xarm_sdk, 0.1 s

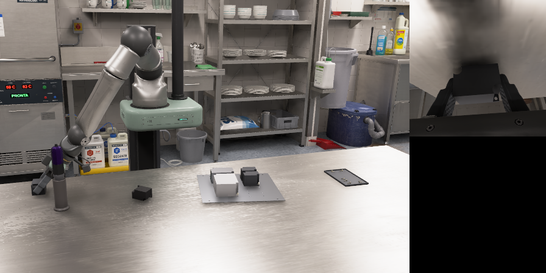R 347 -443 20, -5 -64 -77, 100 -7 0, 54. Base. Camera 1757 -334 595, -91 31 -29, 32 95 2
arm.set_servo_cartesian([347.5, -443.0, 20.5, -180.0, 40.0, 86.0])
arm.set_gripper_position(416)
base.move(0.0, 0.0, 0.0)

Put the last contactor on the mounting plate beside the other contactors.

arm.set_servo_cartesian([346.9, -442.2, 26.5, -179.9, 40.0, 86.0])
arm.set_gripper_position(338)
base.move(0.0, 0.2, 0.0)
